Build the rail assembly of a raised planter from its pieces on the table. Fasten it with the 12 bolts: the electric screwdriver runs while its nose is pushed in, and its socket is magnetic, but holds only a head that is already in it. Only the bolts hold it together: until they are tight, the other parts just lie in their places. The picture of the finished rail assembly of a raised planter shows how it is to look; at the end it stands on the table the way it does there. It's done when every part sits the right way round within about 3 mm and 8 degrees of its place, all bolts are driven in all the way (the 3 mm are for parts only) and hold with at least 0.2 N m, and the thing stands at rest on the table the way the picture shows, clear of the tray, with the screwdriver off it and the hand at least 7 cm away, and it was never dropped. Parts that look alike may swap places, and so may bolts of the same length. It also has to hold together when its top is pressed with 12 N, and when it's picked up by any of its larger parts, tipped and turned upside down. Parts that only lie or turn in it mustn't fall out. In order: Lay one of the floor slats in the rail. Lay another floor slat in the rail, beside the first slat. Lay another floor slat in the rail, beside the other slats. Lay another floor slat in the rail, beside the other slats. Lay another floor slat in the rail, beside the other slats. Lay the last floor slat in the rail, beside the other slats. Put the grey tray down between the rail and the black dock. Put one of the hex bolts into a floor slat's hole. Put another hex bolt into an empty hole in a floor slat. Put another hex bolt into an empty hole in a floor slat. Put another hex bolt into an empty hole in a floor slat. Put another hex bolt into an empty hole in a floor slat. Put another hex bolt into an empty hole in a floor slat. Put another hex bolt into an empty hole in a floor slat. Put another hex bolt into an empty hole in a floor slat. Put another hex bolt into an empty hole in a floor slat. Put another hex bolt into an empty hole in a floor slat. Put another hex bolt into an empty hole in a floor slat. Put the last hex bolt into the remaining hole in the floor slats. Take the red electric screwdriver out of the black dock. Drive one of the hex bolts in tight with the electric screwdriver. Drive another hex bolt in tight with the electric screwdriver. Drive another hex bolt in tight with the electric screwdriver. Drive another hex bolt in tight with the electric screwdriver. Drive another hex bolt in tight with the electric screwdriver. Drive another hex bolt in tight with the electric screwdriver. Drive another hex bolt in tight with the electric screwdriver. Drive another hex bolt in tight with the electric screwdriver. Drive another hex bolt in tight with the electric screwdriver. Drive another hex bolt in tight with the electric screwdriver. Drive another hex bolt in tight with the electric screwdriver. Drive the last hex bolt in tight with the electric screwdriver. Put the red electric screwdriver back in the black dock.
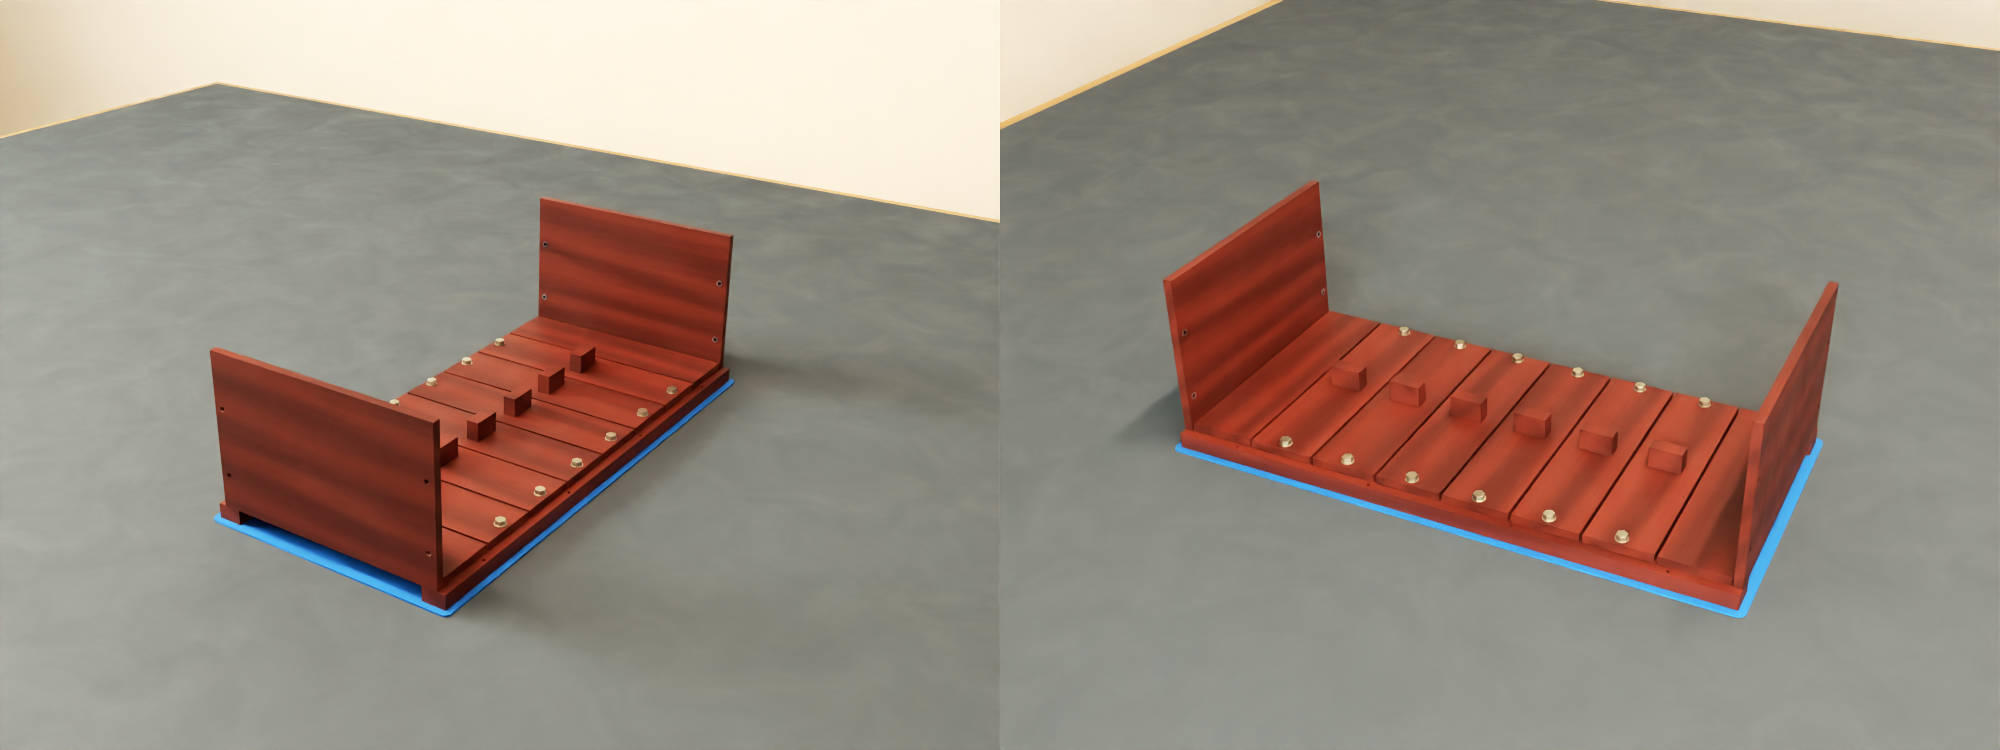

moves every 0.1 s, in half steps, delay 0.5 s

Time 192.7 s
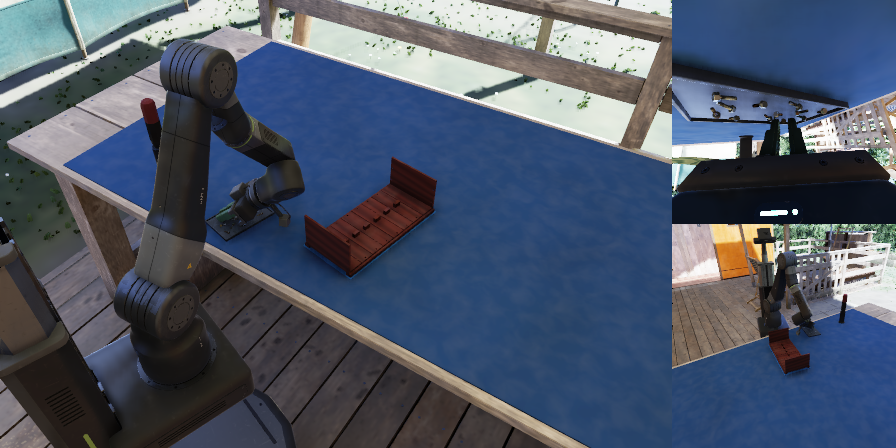C543 R422737511424562520474500403011e438617468

hold
hold
hold
hold
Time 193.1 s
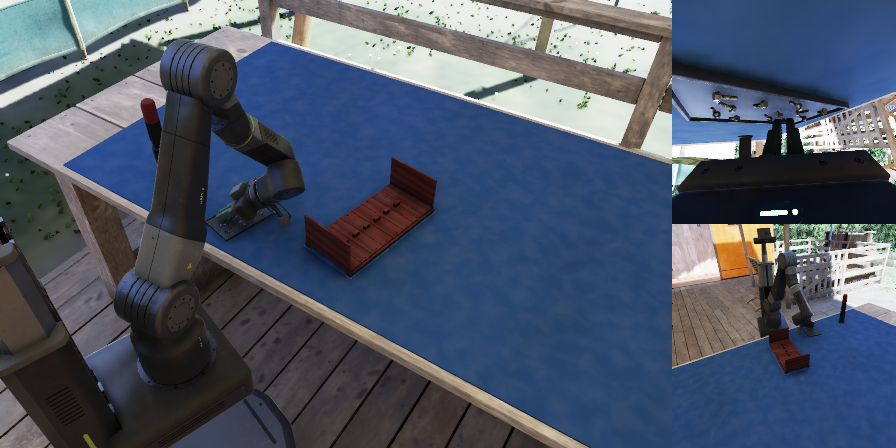C543 R422737511424561520475500403006e438617468

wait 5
R503494497500500497500
R511476497501500496500
R528458497504498490500
R561454494509494479500
R586456491515490470500
R600462493515488464500
R606466493515486461500
R610470492513486460500
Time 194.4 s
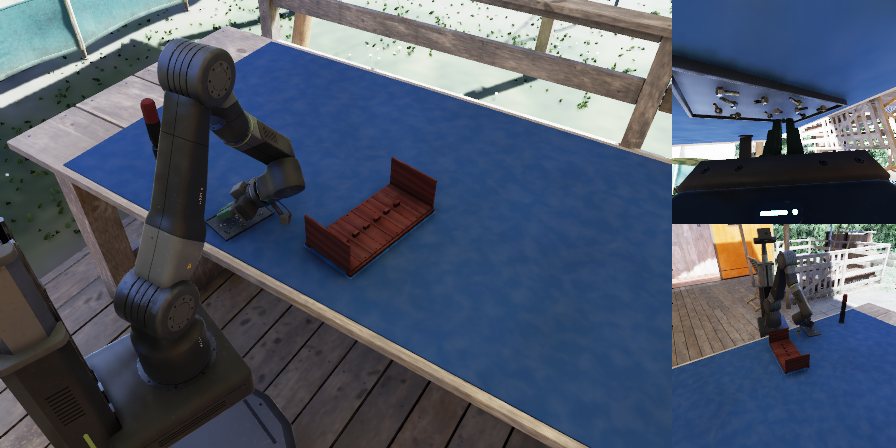C543 R423735511425563520475500403006e437615466

R613472492513484460500
R614476493512484459500
R614482493512484459500
R617486493509482459500
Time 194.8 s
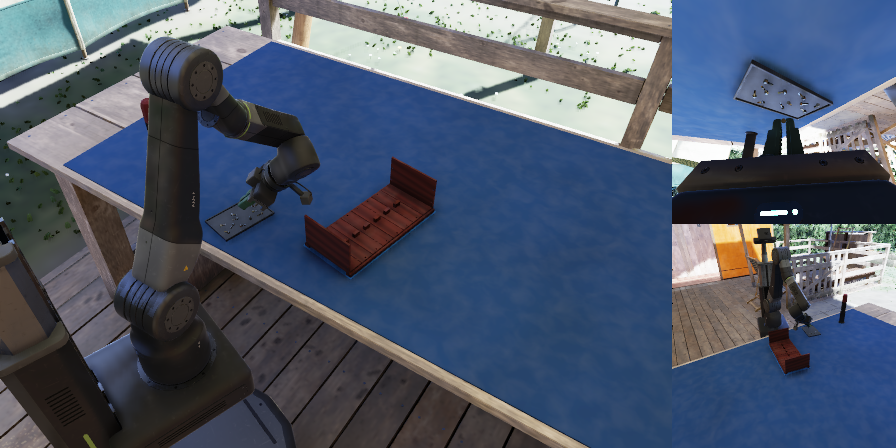C543 R440726510437575522483514402006e434610455

R620490493508482457500
R620496493506482456500
R619502492505480457500
R617508493503480456500
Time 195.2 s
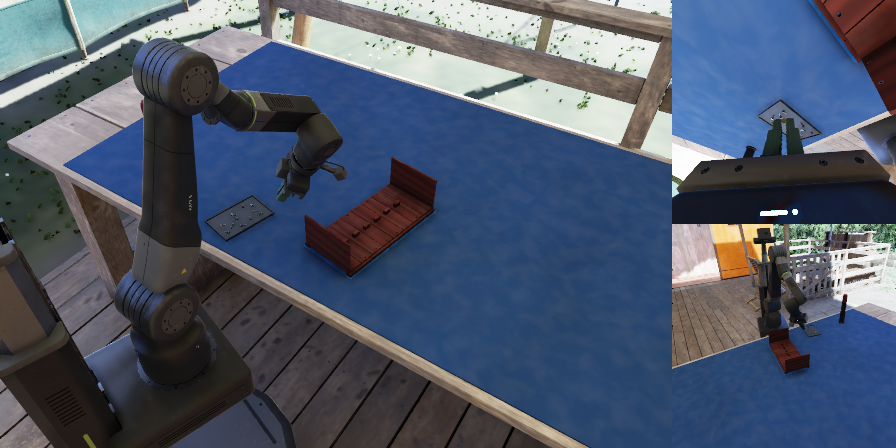C543 R465719508458588524500526403006e434608449

R617514493503480456500
R617516493500480456500
R614520493499482458500
R609522493498484459500
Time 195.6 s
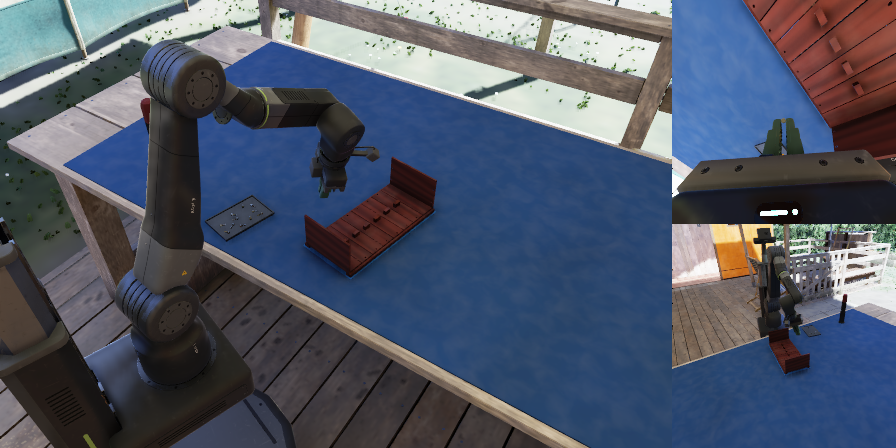C543 R491717507483595525522529407006e437608448

R602526492498484462500
R586534491498486468500
R565538493497490475500
R538538498497494483500
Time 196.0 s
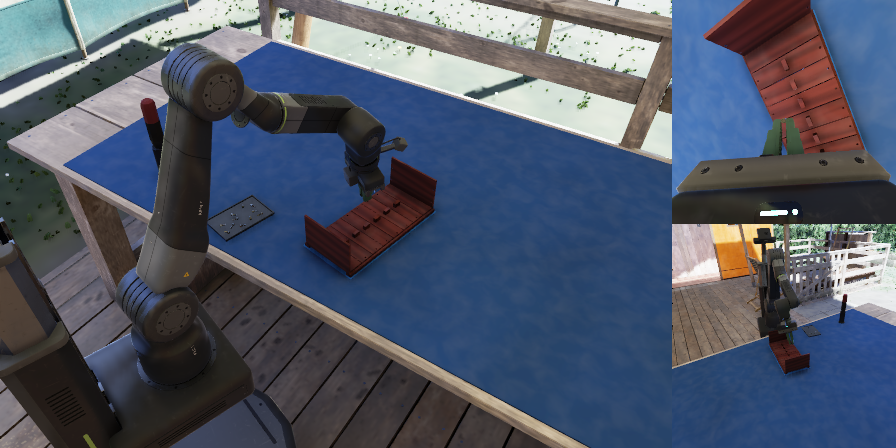C543 R517719506509596526544520412006e444611451

R514532500
R503518500500498497500
hold
hold
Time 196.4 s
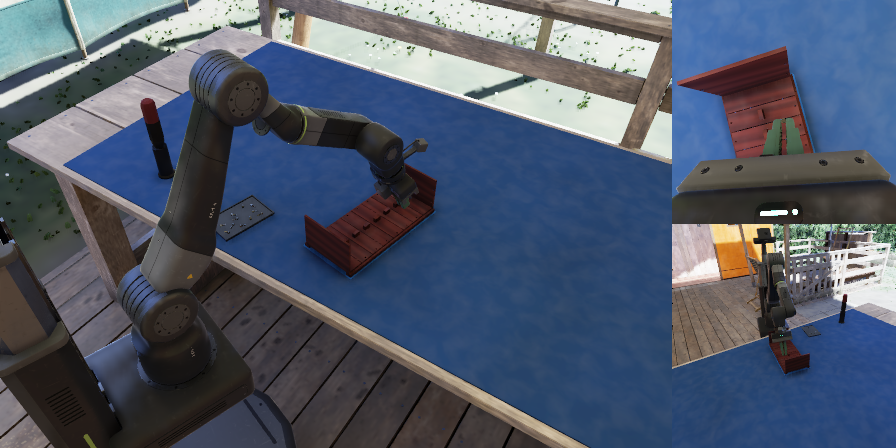C543 R538725504531591527557505418006e453617455

hold
hold
hold
hold
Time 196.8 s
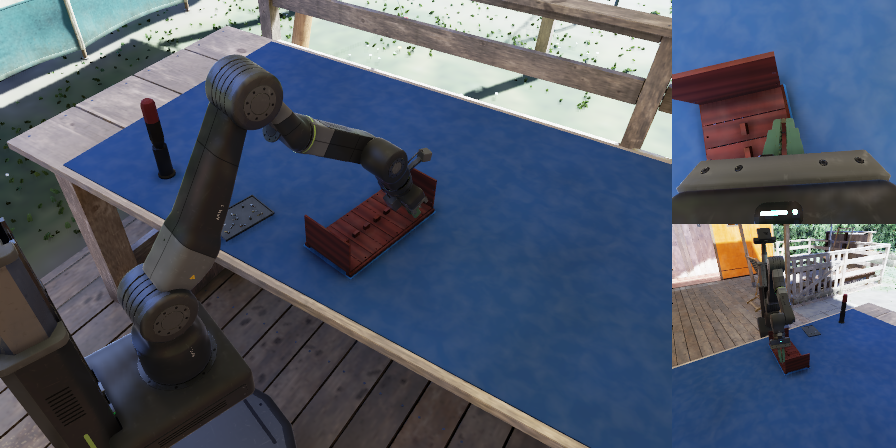C543 R544732504537589527560499420006e458620458

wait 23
R500502497
R501508496
R501510499
R500506500
R499504499
R497504497
hold
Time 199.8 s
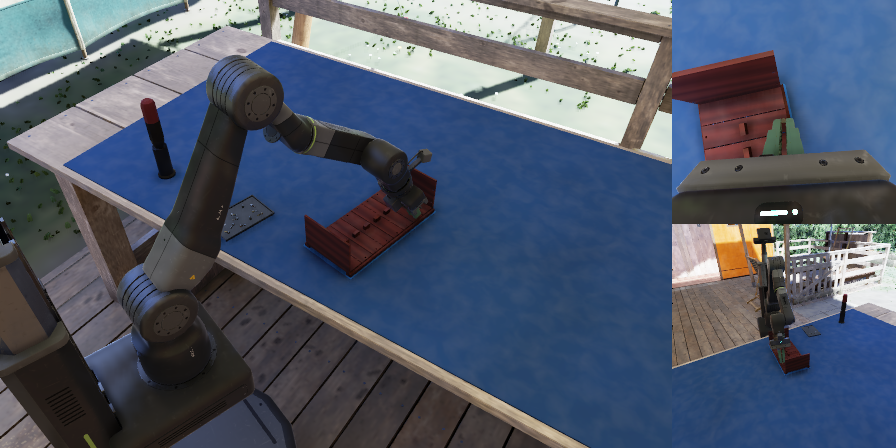C543 R544732504537589527560500420006e458620458

R499500501
hold
R501500501
R501500499
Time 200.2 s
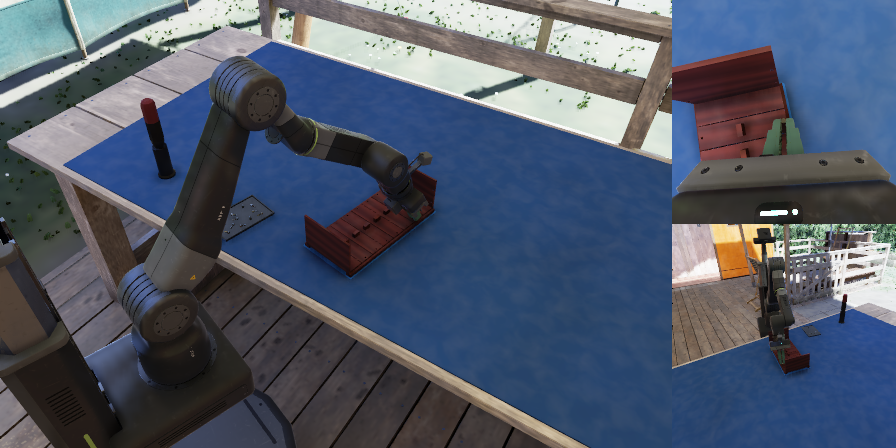C543 R544734504537589527560500420006e459621458

R501500496
R498500496
hold
R499500499
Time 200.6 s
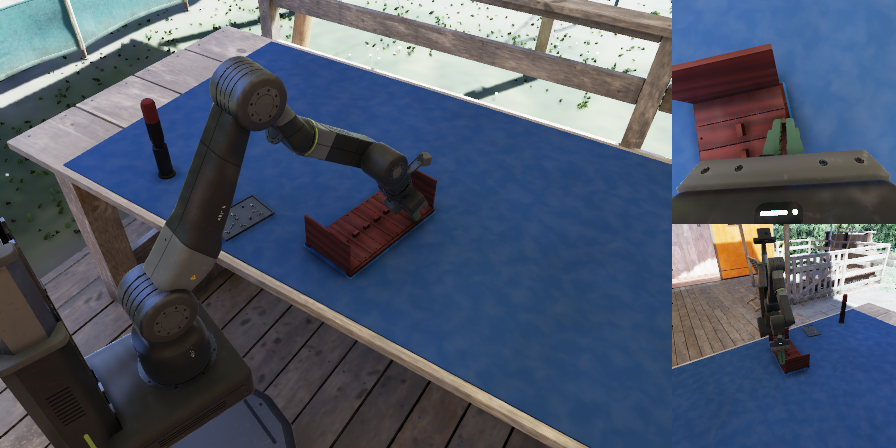C543 R544734504537589527560499420006e459621459

hold
R500500500
hold
hold
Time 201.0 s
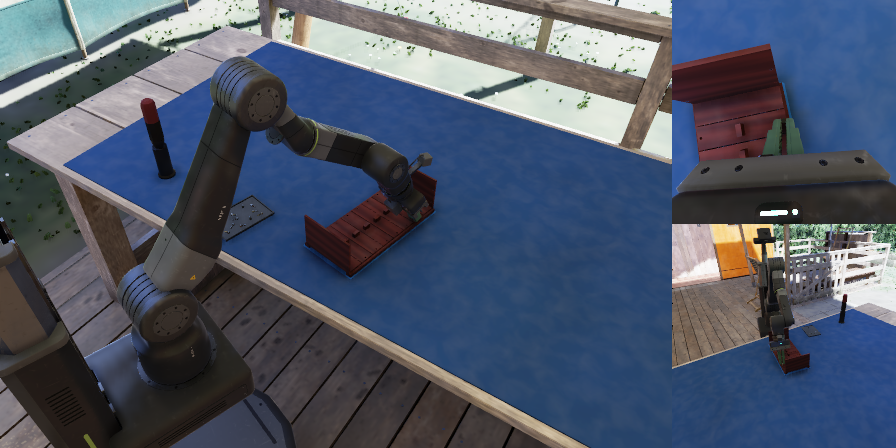C543 R544735504537589528560500420006e459621458

R499498499
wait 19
R499498499500500500515
R499498499500500500505
hold
hold
hold
hold
R497492500
R490474502497496497500
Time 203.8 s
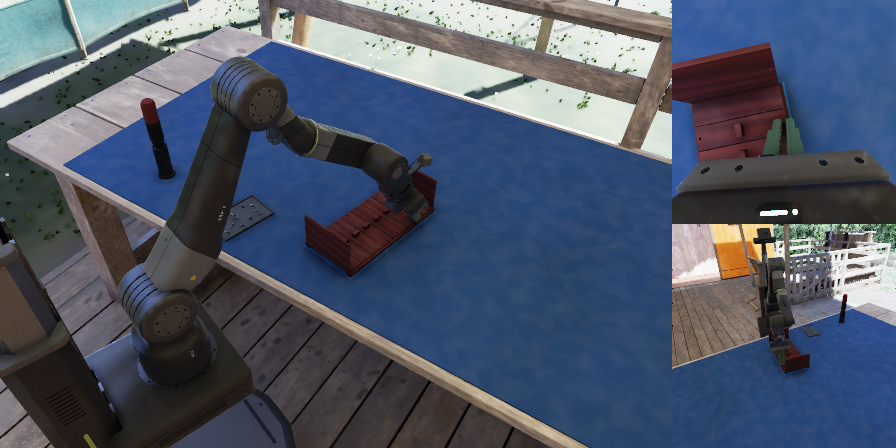C543 R544735504537589527560500420006e460621459

R476462502493488493504
R453464502487476485500
R435476504480466481500
R424486507478462479500
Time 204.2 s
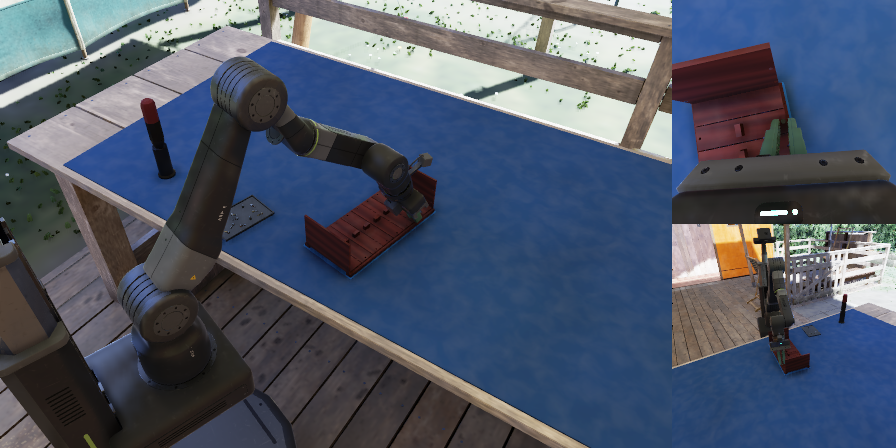C543 R544735504537589527560500420011e460621459

R422494506475462479500
R424496505474462478500
R425498506474460478500
R422498506474460481500
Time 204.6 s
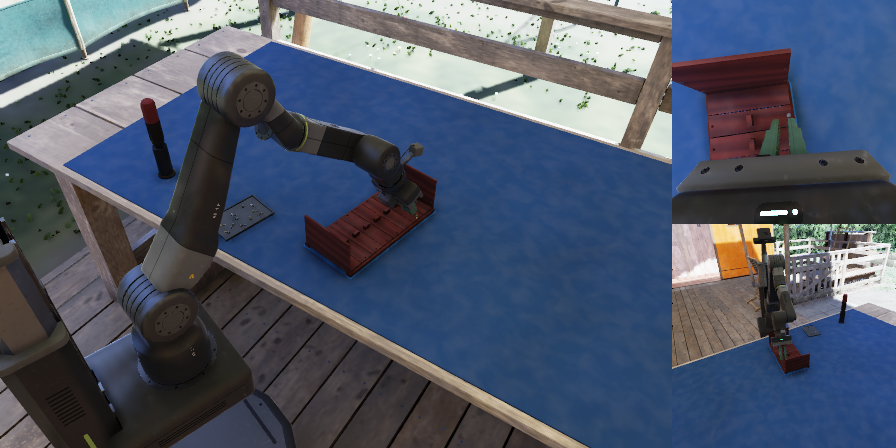C543 R539729504539588526567491427011e453617457

R421496505473462482500
R422496503471462481500
R424498505471462481500
R425498506470464482500
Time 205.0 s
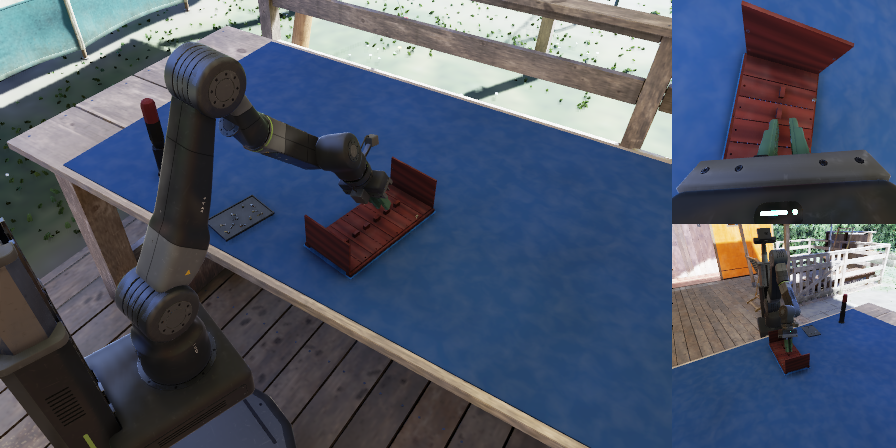C543 R523727506546586522582468453015e442612455

R425498506470464482500
R424498507469464484500
R424498507469464484500
R425498506469464484500
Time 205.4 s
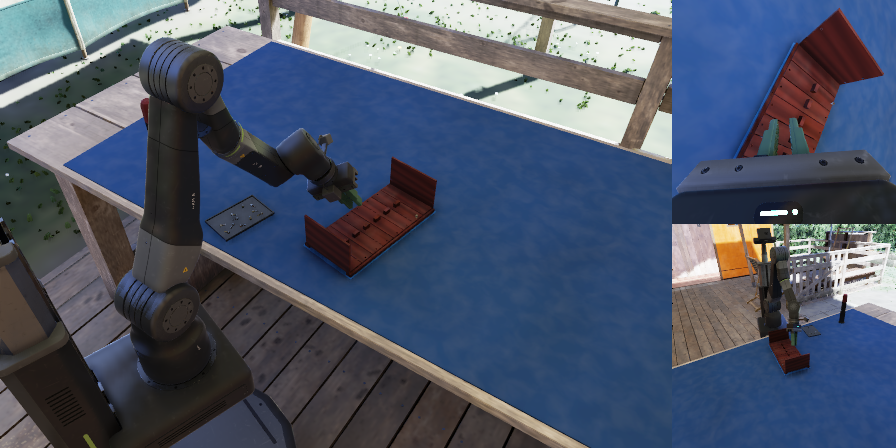C543 R506726507553583519585449486015e434609453

R427500504467466485500
R425498506464466485500
R425498506464466485500
R425496506464468485500
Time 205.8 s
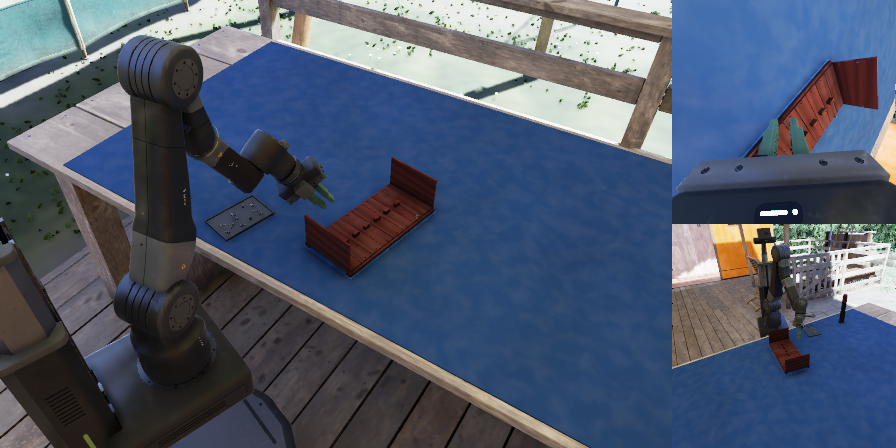C543 R489726509559579515576439522015e426607453

R427496504464468485500
R424496505463468487500
R424498505463470487500
R424498507462470488500
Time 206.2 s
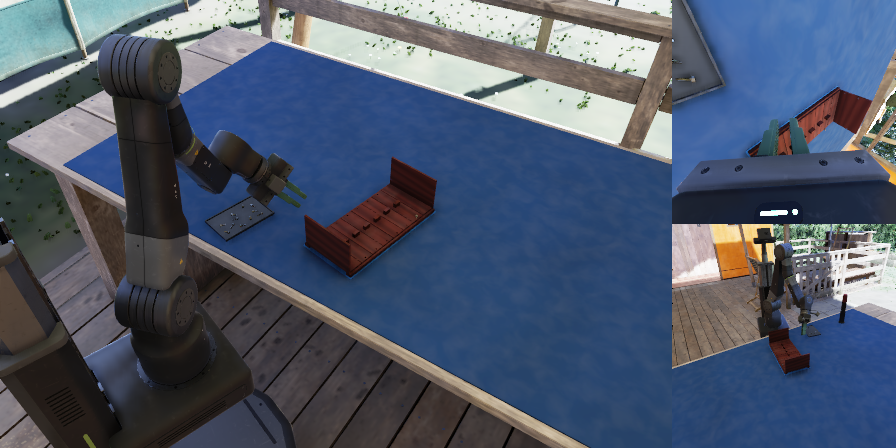C543 R472725511565575513558441556015e418607454

R424498507462470488500
R427498504462472488500
R431504506463474490500
R436516506464476491500
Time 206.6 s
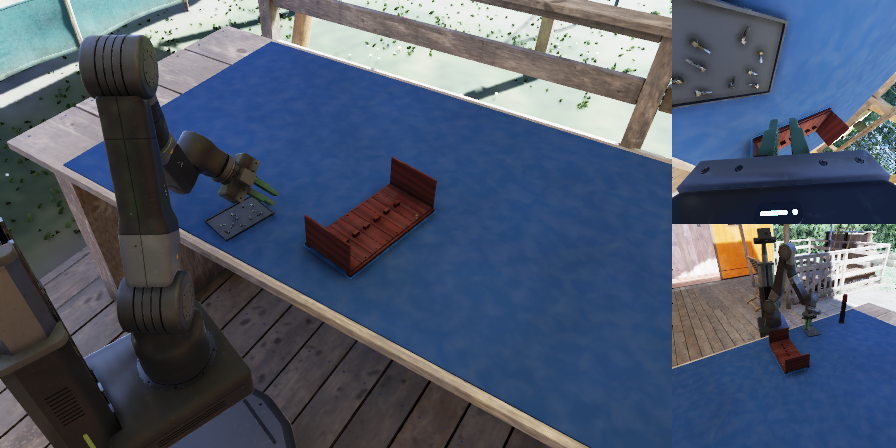C543 R456724512571570510534454582015e409607457

R449526504472482492500
R470532499484490496500
R489530500493494499500
R499516499
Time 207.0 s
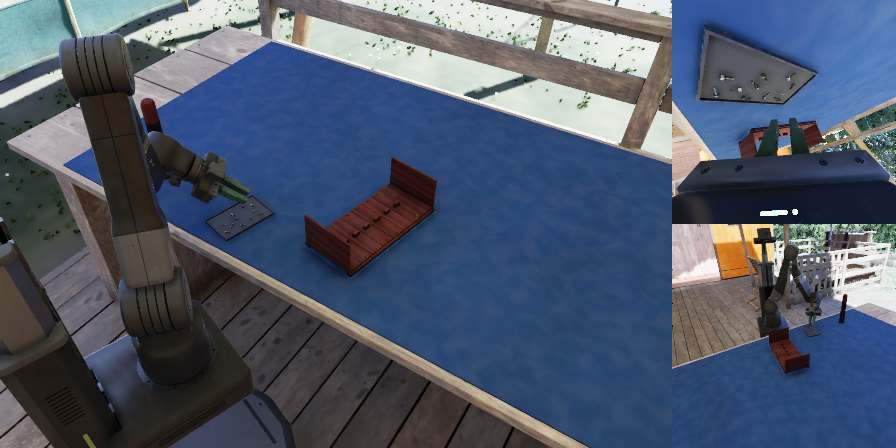C543 R439724514576565507510479597015e399609461

hold
hold
hold
hold
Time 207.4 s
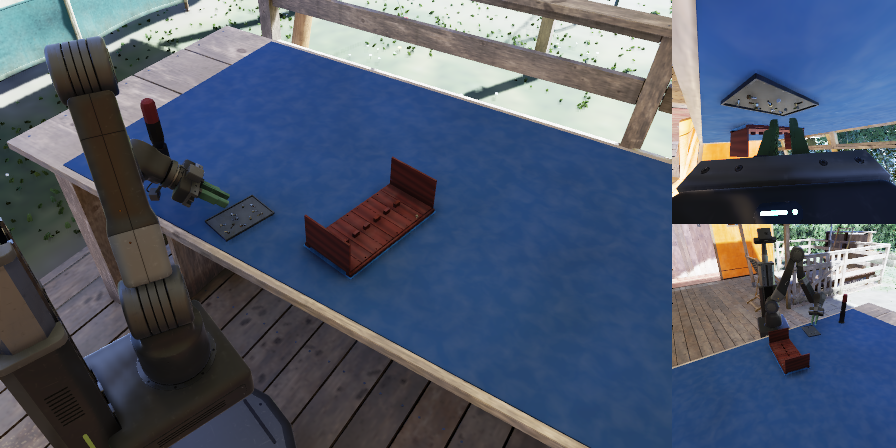C543 R428729515579561504495499600015e390614468

hold
hold
hold
hold
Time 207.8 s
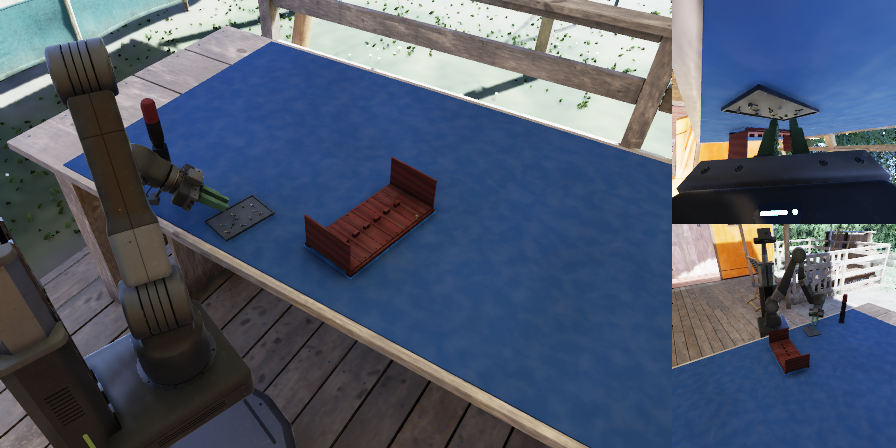C543 R427731515579561505494500600015e389615470

hold
hold
hold
hold
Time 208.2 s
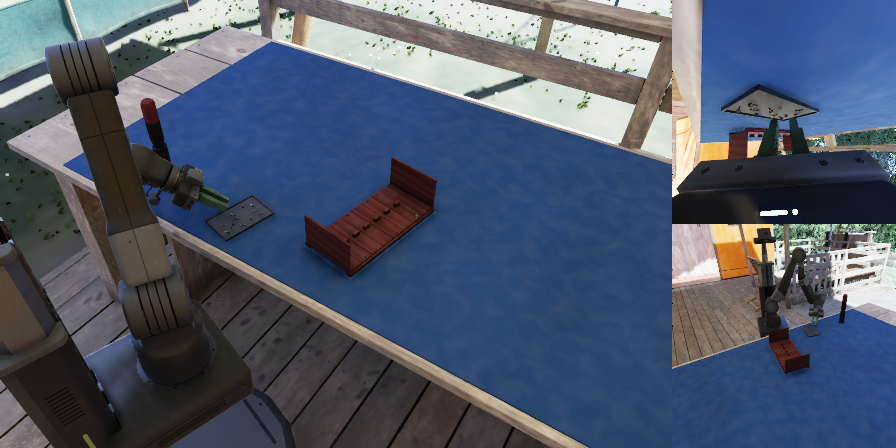C543 R427731515579561505494500600015e389615469

hold
hold
hold
hold
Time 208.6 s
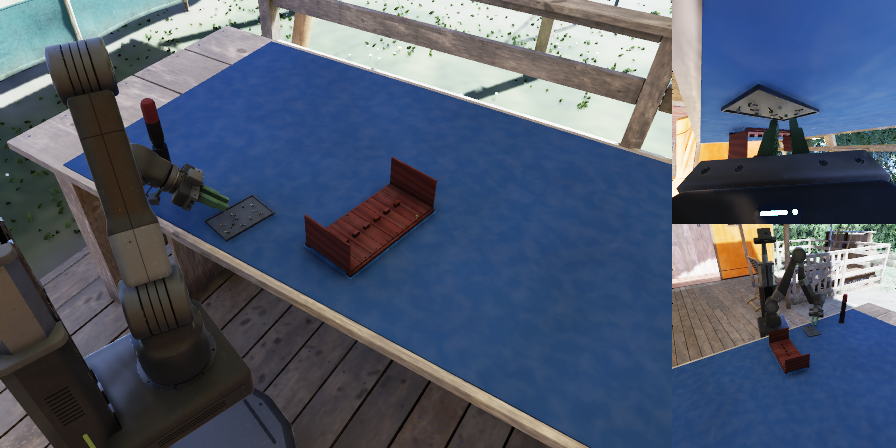C543 R427731515579561505494500600015e389615469

hold
hold
hold
hold
